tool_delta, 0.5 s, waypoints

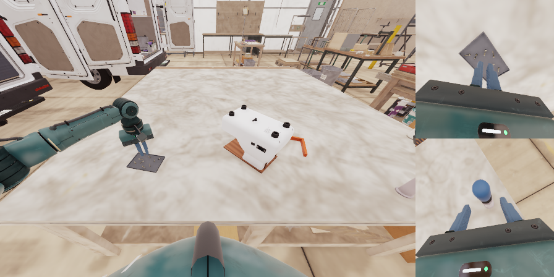R 740 335 294, 58 79 -19, -32 0 -95, 66. L -275 430 422, 0 100 0, -88 0 -47, 10. Base. Head 0 40. Camera 515, 0 64 77, 100 0 0

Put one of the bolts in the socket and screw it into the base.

R501502534499500499500 L500500500500500500501 B500500500
